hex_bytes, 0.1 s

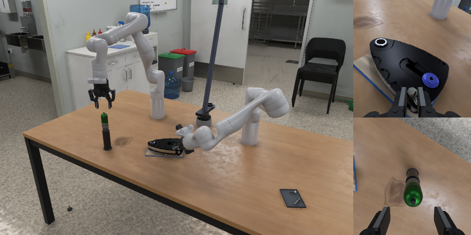R -384 579 1430, 0 100 0, -100 0 5, 58. L 9 759 1324, -37 54 76, 84 -16 52, 13. Camera 844, 0 42 91, 100 0 0

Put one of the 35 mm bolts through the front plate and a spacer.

8008008008008008005167F682380485C80588EE32
